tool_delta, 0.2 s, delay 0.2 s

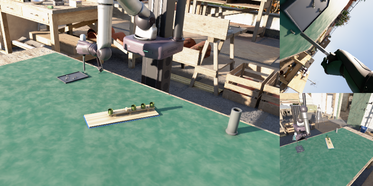R -299 457 1493, -13 4 99, -99 7 -13, 0, tips 35 65 102, 20 38 69, 5 36 68, -9 32 64, -22 30 62. Base. Camera 604, 2 44 90, 100 -5 0

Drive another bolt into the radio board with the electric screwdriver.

R497522492458497499500t498504498i501508487m500508488r498510490l500509488 B500500500
